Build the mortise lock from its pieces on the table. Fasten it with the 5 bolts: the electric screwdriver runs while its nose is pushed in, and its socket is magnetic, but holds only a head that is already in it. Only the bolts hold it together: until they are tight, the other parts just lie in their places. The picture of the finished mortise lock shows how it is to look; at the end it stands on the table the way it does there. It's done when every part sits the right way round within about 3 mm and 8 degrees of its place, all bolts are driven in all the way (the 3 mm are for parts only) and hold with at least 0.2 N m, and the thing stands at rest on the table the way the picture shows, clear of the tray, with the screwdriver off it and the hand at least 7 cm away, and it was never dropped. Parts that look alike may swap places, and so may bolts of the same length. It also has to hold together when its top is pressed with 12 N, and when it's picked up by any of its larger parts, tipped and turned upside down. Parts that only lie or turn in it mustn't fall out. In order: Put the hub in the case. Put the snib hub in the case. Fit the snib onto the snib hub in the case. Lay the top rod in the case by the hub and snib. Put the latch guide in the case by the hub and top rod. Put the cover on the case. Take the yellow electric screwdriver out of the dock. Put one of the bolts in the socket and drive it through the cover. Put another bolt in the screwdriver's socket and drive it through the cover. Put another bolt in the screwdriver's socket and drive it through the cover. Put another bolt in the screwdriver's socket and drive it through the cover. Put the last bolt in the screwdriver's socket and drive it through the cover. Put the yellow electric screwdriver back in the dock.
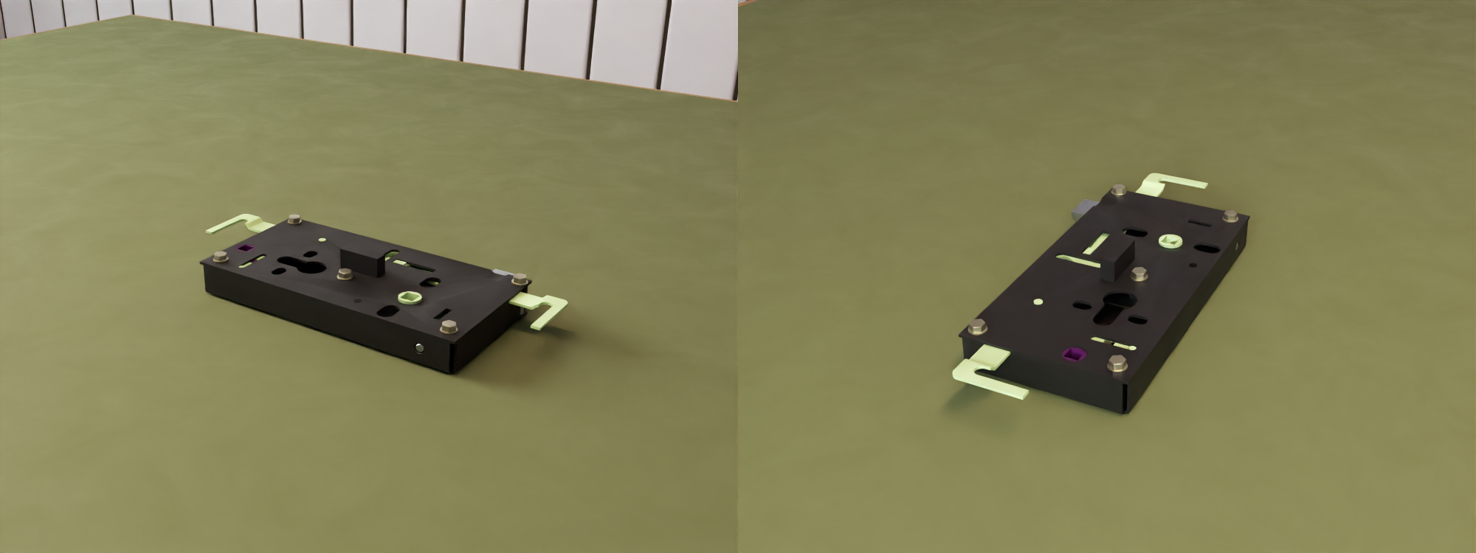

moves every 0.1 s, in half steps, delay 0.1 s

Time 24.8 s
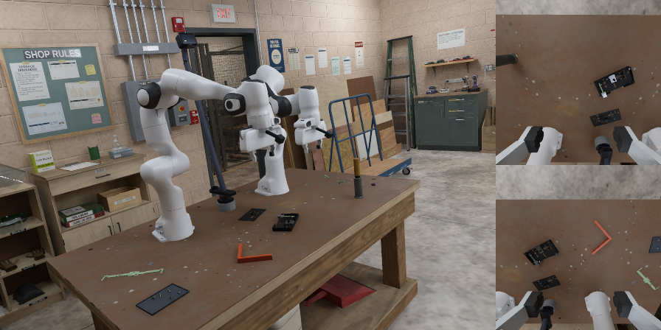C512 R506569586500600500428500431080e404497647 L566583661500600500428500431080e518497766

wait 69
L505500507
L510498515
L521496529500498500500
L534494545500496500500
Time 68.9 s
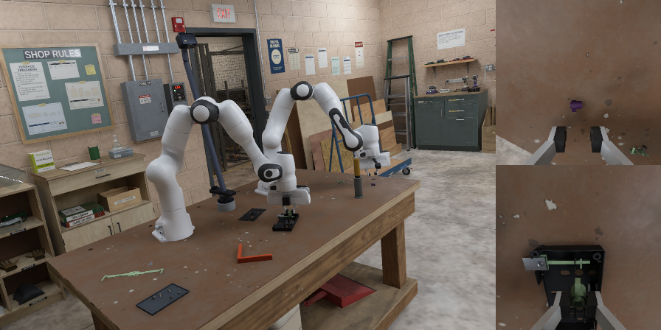C512 R530652651499600500594501465017e450518644 L659646744499600500400499498027e579517770

L500502500502500499500
hold
hold
hold
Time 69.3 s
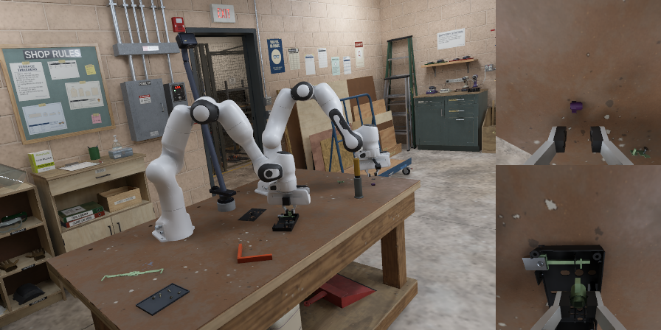C512 R530652651499600500594501465017e450518644 L659647744500600500400500498027e579517770

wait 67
R501502502502498499500
R503508500508496497500
R502514499512494496500
R502516499514496495500e509510481
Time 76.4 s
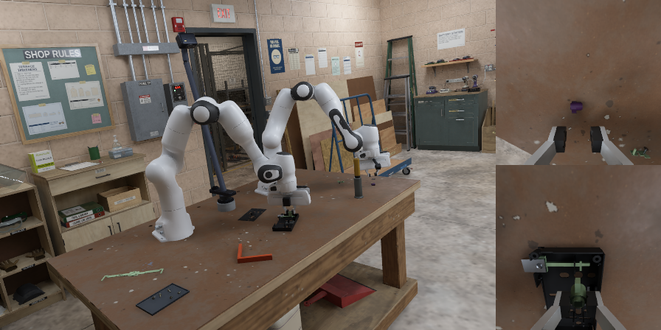C512 R530653651500600505595501468017e450519642 L659647744500600500400500498027e579517770

R503516500509498496500
R502512499
R502510499502500499500
R500510500
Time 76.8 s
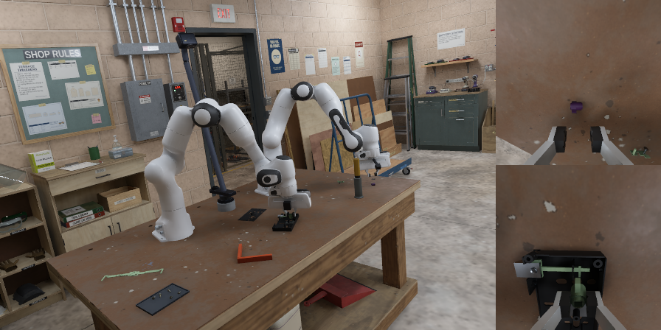C512 R531656652502600509595501469017e452521640 L659647744500600500400500498027e579517770

R498510501
R498508501
R498506501
R497502500
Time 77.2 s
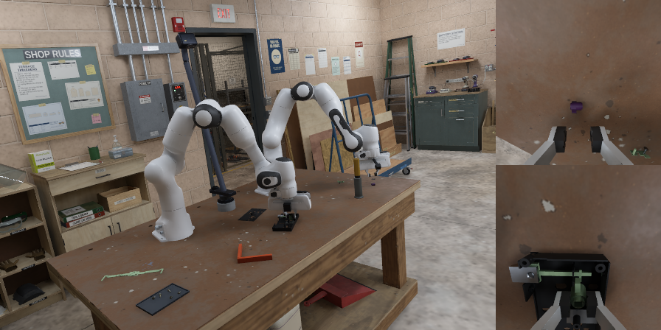C512 R530658652502600510595501469017e453522640 L659647744500600500400500498027e579517770

R496502501
hold
hold
R497504500
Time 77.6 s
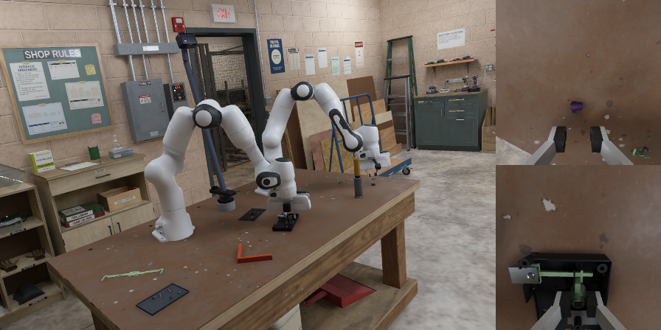C512 R530658652502600510595501468017e453522640 L659647744500600500400500498027e579517770

hold
R498502497
hold
R498500497498500501500
R498502497494500502500
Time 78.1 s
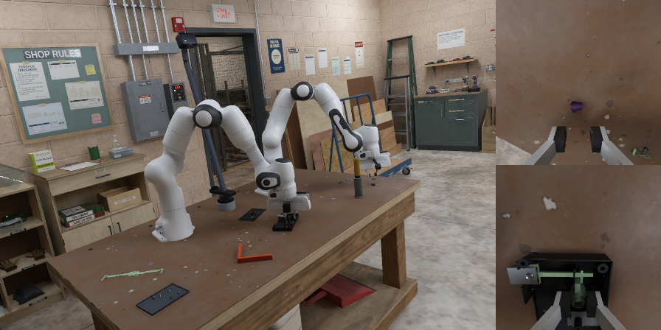C512 R530658652502599510595501469017e453522640 L659647744500600500400500498027e579517770

R498502497492500503500
R499502498491500504500
R500502497488500504500
R500502497488500504500
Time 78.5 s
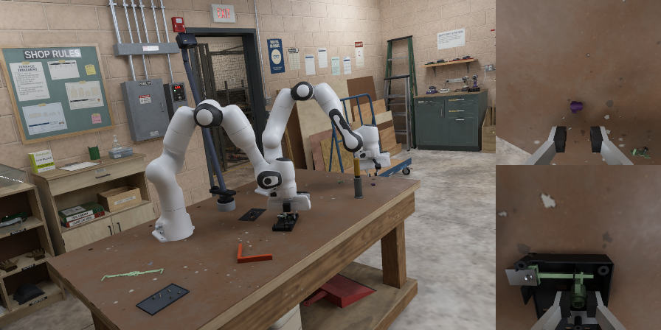C512 R530659652500600504595501469017e453522643 L659647744500600500400500498027e579517770

R500502497490500502500
R499502498490500502500
R500502500491500504500
R500502500492500503500
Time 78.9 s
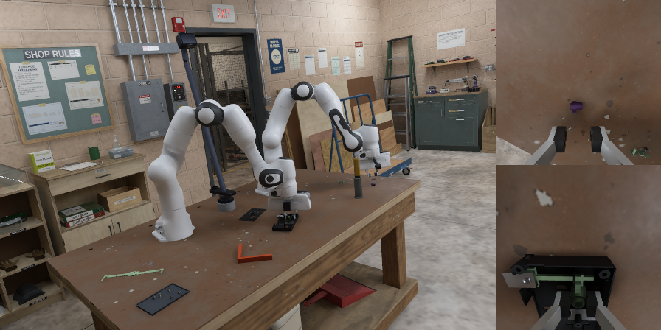C512 R530659652497600495595501469017e454522648 L659647744500600500400500498027e579517770

hold
hold
hold
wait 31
R499502498500500500514
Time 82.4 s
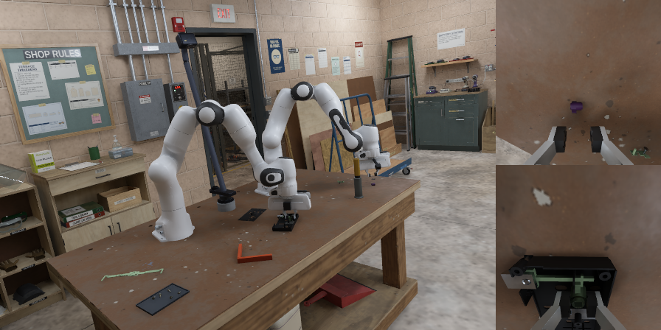C512 R530659652497600494595501469017e454522649 L659647744500600500400500498027e579517770

R499502498500500500509
hold
hold
hold
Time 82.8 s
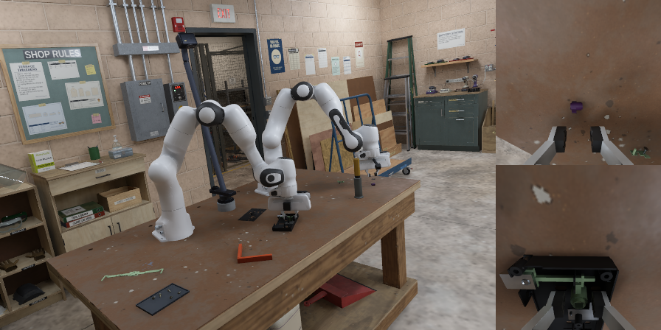C512 R529659651497600494595501469026e454523649 L659647744500600500400500498027e579517770

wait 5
R500498500
R500494500
R500488500
R500482500
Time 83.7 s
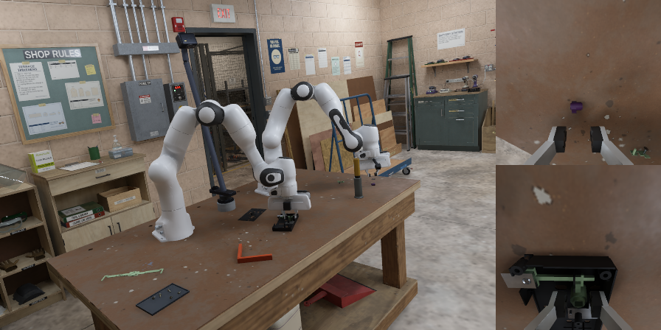C512 R530658651497600494595501469026e453522649 L659647744500600500400500498027e579517770

R500478500
R500480500
R500484500
hold
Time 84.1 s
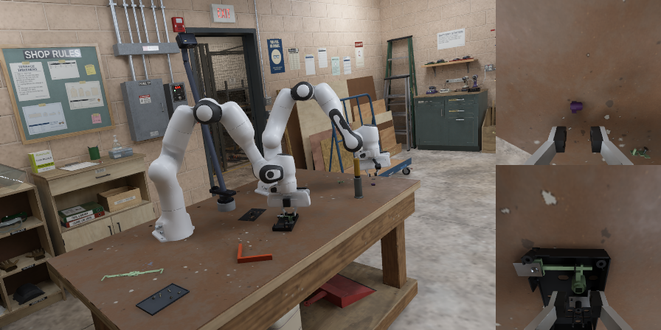C512 R530654651497600494595500469026e451519649 L659647744500600500400500498027e579517770

hold
hold
hold
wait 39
Le504502512
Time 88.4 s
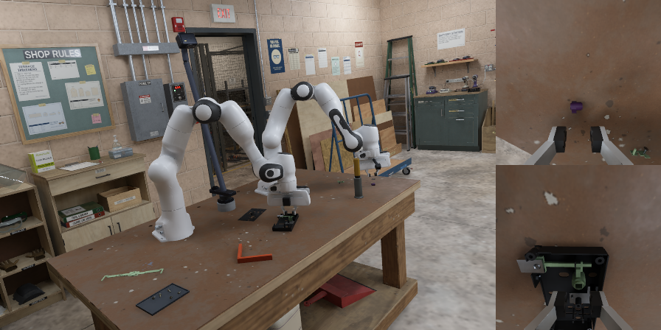C512 R529653651497600494595501469026e451519649 L659647744500600500400500498027e579517770

L499502498e506504525
Le507504534
L500500500
Le503502518
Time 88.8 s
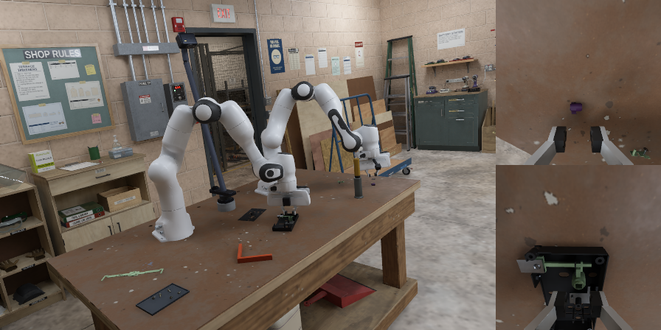C512 R529653651497600494595501469026e451519649 L659647744500600501400500498027e580518774

hold
hold
hold
hold
